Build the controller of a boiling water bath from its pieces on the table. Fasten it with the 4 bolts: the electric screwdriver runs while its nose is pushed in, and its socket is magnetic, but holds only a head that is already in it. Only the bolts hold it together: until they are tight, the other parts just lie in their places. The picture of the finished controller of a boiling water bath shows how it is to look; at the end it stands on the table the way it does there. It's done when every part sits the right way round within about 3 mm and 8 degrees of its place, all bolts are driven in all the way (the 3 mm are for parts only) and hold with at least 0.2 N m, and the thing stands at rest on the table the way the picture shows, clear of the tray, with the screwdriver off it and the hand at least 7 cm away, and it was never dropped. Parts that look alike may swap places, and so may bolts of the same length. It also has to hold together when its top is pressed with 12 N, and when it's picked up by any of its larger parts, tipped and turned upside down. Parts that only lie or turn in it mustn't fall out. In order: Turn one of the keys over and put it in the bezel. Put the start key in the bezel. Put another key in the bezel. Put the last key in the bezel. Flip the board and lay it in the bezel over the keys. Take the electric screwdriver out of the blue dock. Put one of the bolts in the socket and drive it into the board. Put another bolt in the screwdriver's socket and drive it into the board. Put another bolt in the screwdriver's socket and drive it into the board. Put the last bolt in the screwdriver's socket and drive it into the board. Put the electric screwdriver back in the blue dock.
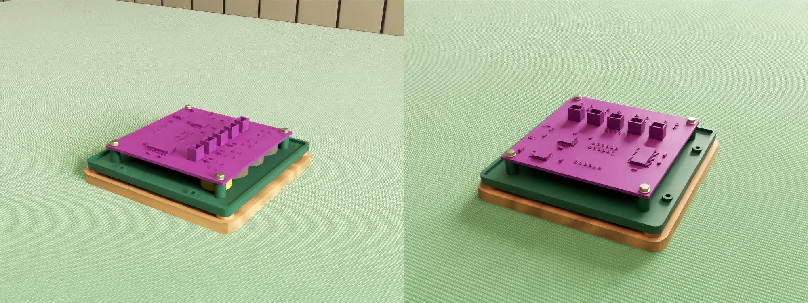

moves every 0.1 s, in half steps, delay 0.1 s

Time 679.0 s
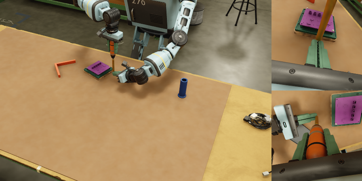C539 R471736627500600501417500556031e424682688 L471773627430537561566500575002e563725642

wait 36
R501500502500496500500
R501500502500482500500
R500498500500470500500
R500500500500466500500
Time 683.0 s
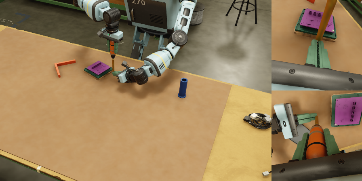C539 R471736627500600501414500552031e424682688 L471773627430537561566500575002e563725642

R500500500500466500500
R500500500500466500500
R500498500500464500500
R500498500500464500500
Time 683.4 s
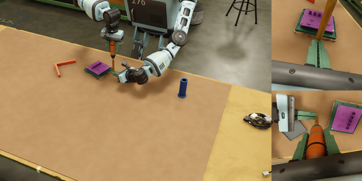C539 R471736627500600501404500528031e424682688 L471773627430537561566500575002e563725642

R500500500500470500500
R500500500500484500500
hold
hold
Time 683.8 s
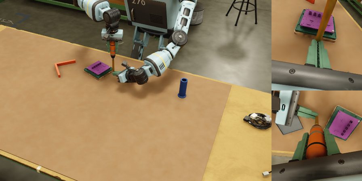C539 R471736627500600501400500508031e424682688 L471773627430537561566500575002e563725642

hold
Re500512500
hold
hold
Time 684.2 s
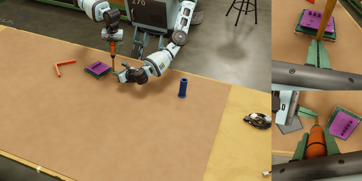C539 R471736627500600501400500508031e424683688 L471773627430537561566500575002e563725642

hold
hold
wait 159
L500502500500500500515
L500502500500500500510
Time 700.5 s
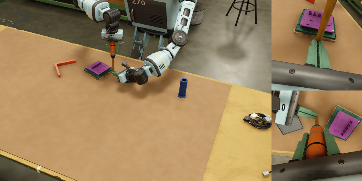C539 R471736627500600501400500508031e424684688 L471773627430537561566500575002e563725642

hold
hold
R501496502
R497494503
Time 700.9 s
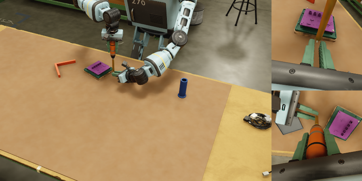C539 R471736627500600501400500508031e424684688 L471773627430537561566500575012e563725642

R492490507 L501500502
R487488511500502500500
R479486512500506500500
R472488512500514500500 L500502500
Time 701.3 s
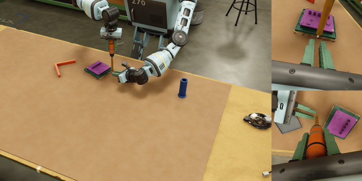C539 R469734629500600500400500509031e422683689 L471773627430537561566500575012e563726642

R466494512500524500500 L498502501499500498500
R461500510502534499500 L494500506
R456504508502540499500 L486498514497500497503
R453506504500542500500 L477498525494500494500
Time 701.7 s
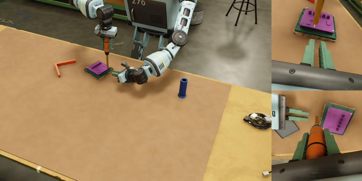C539 R462733631500600501404500529031e417683693 L470774628430538561566500575012e563725642

R455510504500542500500 L467494533490500491492
R456514503500542500500 L461492538490500489500
R463518503500538500500 L459494540490500489500
R470520500500530500500 L461498540490500489500
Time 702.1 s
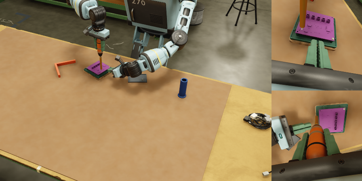C539 R452736632500600501418500557031e412684697 L463773635434547558566500575003e563725641

R480518499500520500500 L466504536490500489500
R489512500500510500500 L472508529493500492500
R496508501500504500500 L480512520496500495500
L489512510497500497500
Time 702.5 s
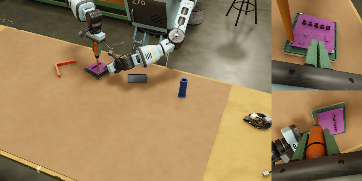C539 R448740632501600501426500567031e410686699 L456774642437555555566500575003e559723641

L495510504
R500498500
hold
hold
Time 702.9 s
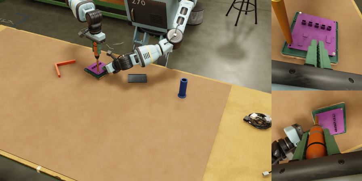C539 R448740632501600501426500567031e410687699 L455775643438556555566500575003e557723642

hold
hold
hold
hold
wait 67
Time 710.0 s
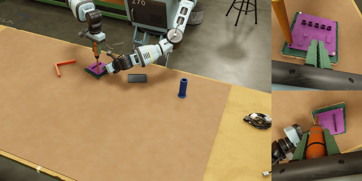C539 R448740632501600501426500567031e410687699 L455775643438556555566500575003e557723642

hold
hold
hold
hold
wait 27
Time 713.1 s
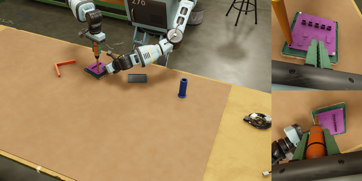C539 R448740632501600501426500567031e410687699 L455775643438556555566500575003e557723642

hold
hold
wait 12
R500500500
R500504500
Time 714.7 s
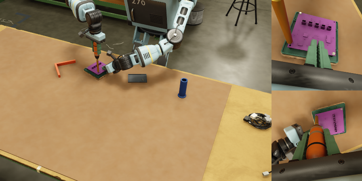C539 R448740632501600501426500567031e410687699 L455775643438556555566500575003e557723642

R497506499
R499506498
R499504498
R500502500
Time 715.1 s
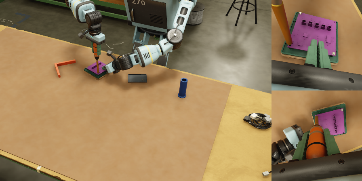C539 R448742631501600501426500567031e410687699 L455775643438556555566500575003e557723642

R500502500
hold
hold
hold
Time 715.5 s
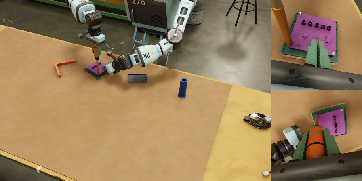C539 R448743631501600501426500567031e410688699 L455775643438556555566500575003e557723642

R498498501
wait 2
R500500500
R499500498
hold
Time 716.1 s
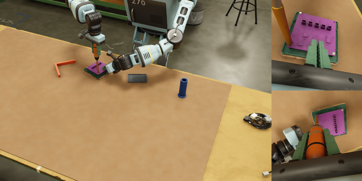C539 R448742631501600501426500567031e410688699 L455775643438556555566500575003e557723642

R502498499
R503498503499500503500
hold
R497498503
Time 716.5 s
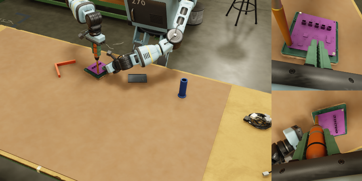C539 R448743631500600501426500567031e410688699 L455775643438556555566500575003e557723642

hold
R496498499
hold
R499500498
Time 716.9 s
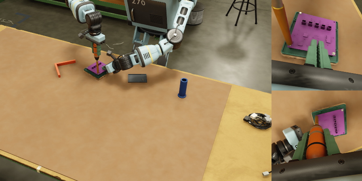C539 R448743632501600500426500567031e410688699 L455775643438556555566500575003e557723642

R502502499
R502504499
R500504500
R500504500
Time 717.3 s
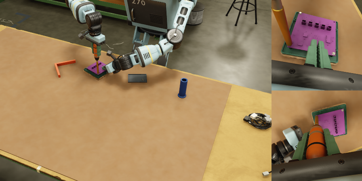C539 R448743631501600500426500567031e410688699 L455775643438556555566500575003e557723642

hold
hold
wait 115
L500502500
R500504500 L500506500
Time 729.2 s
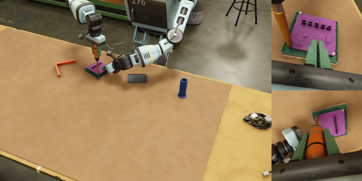C539 R448744631500600500426500567031e410688699 L455775643438556555566500575003e557723642

R499506498 L499510498
R500510500 L499514498
R498514501 L499514498
R498514501
